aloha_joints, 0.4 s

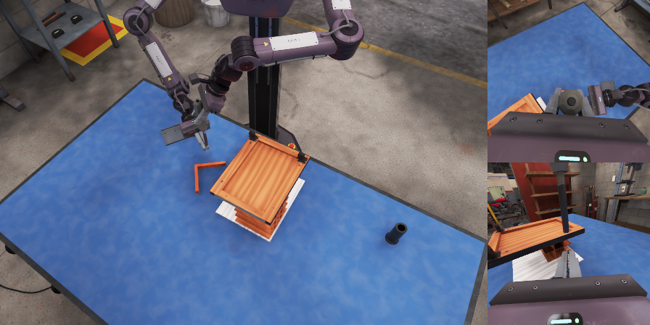R joints 40 42 -111 76 47 7 -115, 510 -110 184, 74 64 -21, 66 -75 0, 2. L joints 74 20 -82 91 -55 -18 88, 537 -103 379, 29 -51 -81, -87 -50 0, 29. Torso joints 938. Base. Camera 1208 247 1186, -54 -16 -83, -23 97 -4
[1.290, 0.356, -1.431, 1.580, -0.957, -0.307, 1.543, 0.26, 0.696, 0.734, -1.934, 1.325, 0.820, 0.126, -2.011, 0.02, 0.938, 0.000, 0.000, 0.000]

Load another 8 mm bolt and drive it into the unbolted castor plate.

[1.262, 0.362, -1.441, 1.575, -0.920, -0.319, 1.513, 0.00, 0.694, 0.691, -1.917, 1.277, 0.807, 0.126, -2.000, 0.04, 0.938, 0.000, 0.000, 0.000]
